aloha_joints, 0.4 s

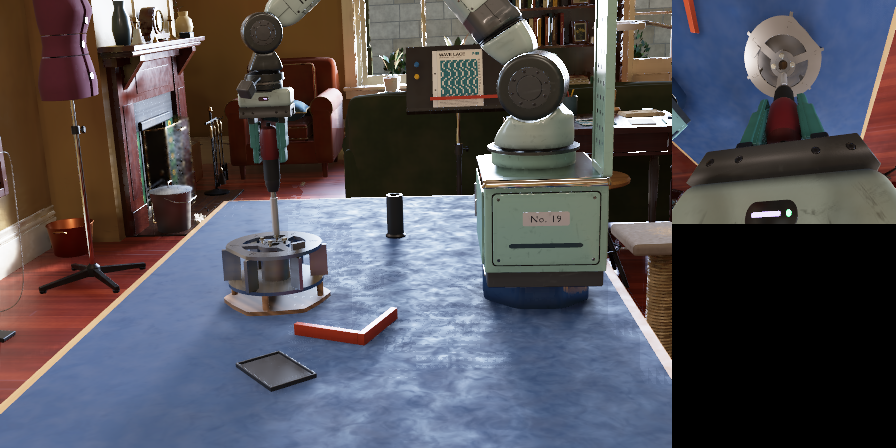R joints 13 31 22 102 -15 50 106, 480 0 272, 0 0 -100, 100 0 0, 37. Camera 162 1527 528, 13 -96 -25, -99 -12 -5
[0.225, 0.544, 0.388, 1.772, -0.264, 0.878, 1.856, 0.39]

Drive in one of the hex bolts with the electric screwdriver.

[0.223, 0.552, 0.385, 1.778, -0.267, 0.863, 1.857, 0.00]
